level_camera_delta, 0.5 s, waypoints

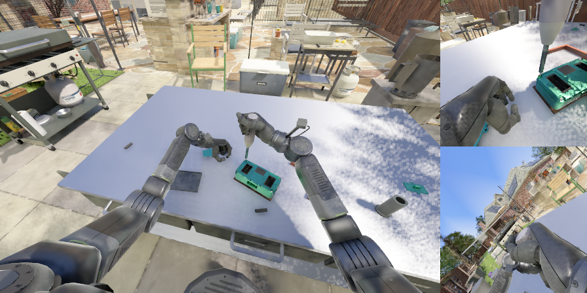R 41 335 442, -100 -6 -7, -6 -16 98, 0, tips 37 65 102, 20 35 72, 5 33 72, -9 28 69, -21 28 68. L 19 573 481, 36 87 -34, -69 0 -73, 0, tips 18 -36 107, 18 -58 108, 6 -43 74, -10 -40 66, -21 -39 59. Base. Head 14 42. Camera 598, -1 71 70, 100 1 0

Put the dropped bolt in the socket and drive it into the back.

R500506500500500499500t497510494i502509480m499510485r499512482l498513478 L500500500500500500499t500500500i500500500m500500500r500500501l500500501 B500500500
